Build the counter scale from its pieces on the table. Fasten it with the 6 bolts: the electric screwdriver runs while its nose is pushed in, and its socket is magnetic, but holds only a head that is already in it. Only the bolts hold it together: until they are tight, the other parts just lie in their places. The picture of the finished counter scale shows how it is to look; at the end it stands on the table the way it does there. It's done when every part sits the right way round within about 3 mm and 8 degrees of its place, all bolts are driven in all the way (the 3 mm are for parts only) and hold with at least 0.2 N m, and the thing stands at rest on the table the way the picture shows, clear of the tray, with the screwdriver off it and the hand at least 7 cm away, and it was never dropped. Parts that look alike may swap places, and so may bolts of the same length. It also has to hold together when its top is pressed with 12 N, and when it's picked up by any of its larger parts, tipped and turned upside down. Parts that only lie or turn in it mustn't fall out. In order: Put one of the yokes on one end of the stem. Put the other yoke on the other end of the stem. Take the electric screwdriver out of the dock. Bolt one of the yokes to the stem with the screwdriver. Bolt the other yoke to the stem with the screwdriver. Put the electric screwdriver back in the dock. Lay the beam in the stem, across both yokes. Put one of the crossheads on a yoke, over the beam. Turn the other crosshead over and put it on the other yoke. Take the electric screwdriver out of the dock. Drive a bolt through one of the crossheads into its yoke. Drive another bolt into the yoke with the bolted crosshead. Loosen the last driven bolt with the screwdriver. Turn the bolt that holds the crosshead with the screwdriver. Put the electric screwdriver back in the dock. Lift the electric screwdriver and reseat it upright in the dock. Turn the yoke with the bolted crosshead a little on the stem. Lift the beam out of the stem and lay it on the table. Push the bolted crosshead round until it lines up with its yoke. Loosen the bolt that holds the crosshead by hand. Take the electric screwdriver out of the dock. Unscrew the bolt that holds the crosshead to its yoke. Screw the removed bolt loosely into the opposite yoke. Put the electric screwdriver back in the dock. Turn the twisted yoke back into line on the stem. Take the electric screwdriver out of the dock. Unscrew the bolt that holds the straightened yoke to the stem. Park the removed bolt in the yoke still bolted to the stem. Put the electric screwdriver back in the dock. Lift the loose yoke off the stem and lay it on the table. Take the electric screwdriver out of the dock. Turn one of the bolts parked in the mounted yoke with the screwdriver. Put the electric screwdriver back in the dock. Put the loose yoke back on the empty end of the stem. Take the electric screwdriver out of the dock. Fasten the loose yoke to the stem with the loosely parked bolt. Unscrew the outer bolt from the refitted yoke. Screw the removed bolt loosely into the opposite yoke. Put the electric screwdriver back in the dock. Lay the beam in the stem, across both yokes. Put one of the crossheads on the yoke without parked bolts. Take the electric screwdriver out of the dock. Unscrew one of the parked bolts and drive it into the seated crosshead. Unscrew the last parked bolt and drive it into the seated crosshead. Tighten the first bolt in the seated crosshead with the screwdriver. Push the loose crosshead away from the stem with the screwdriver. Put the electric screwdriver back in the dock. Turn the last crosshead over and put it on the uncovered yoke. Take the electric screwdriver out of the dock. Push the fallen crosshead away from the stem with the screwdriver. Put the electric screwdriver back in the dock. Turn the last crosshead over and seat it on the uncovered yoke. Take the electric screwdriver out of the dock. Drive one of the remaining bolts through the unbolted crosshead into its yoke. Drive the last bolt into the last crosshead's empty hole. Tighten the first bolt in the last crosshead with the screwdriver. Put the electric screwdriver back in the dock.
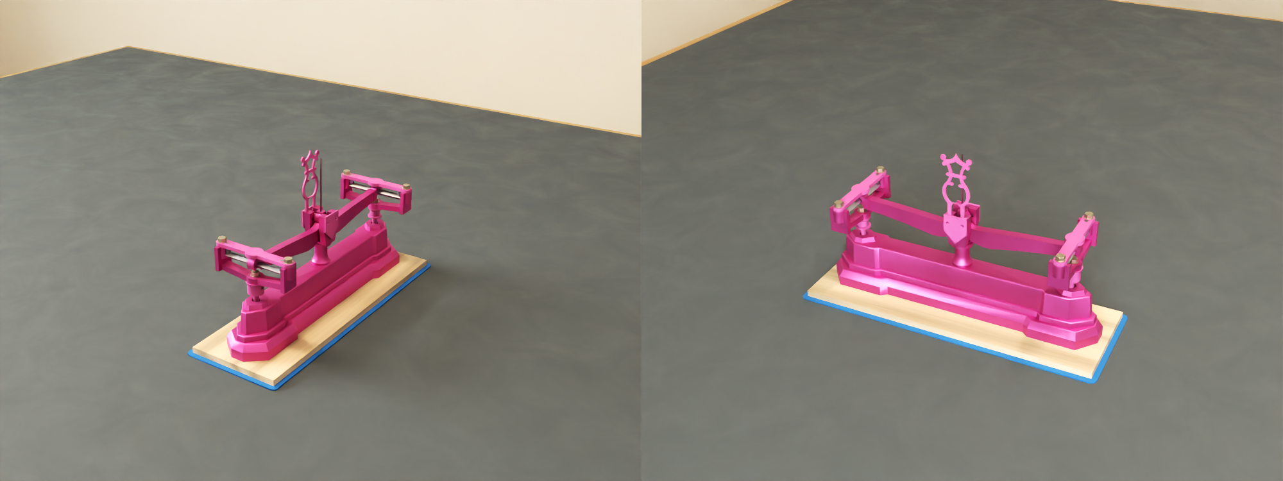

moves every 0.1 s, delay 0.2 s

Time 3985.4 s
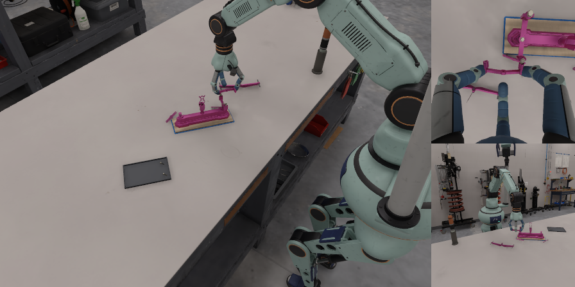C546 R506691502503600497402504518045t500459647i533522646m492505640e559580457

Rt499519495
Rt499519495
Rt499519495
Rt499519495
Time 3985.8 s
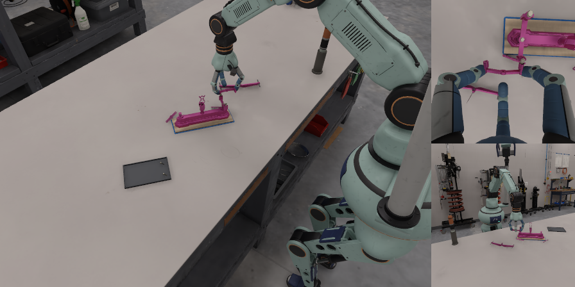C546 R506691502503600497402504518045t500459647i533522646m492505640e559580457

Rt499519495
Rt499519495
Rt499519495
Rt499519495
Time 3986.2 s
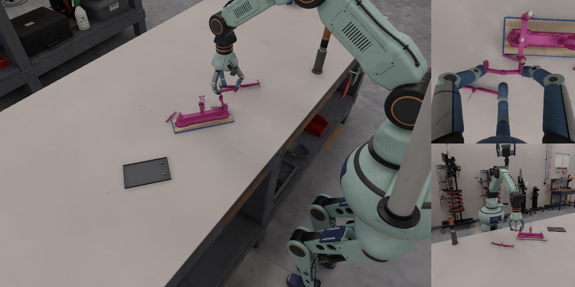C546 R506691502503600497402504518045t500459647i533522646m492505640e559580457

Rt499519495
Rt499519495
Rt499519495
Rt499519495
Rt499519495
